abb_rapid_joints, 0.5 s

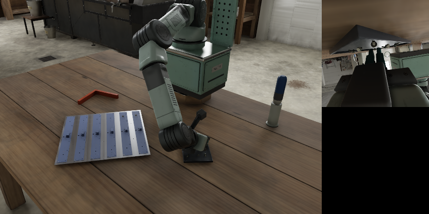R joints -17 89 38 64 -14 86 38, 282 284 21, -83 -12 -54, 15 -99 0, 10. Camera 975 748 609, -63 -61 -48, -70 72 0
MoveAbsJ [-16.7,89.2,38.2,63.8,-13.7,86.1,38.0], vmax, fine, tool0;
g_MoveTo 10.0;

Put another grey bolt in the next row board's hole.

MoveAbsJ [-16.8,89.4,38.2,63.5,-13.7,86.2,37.9], vmax, fine, tool0;
g_MoveTo 0.0;
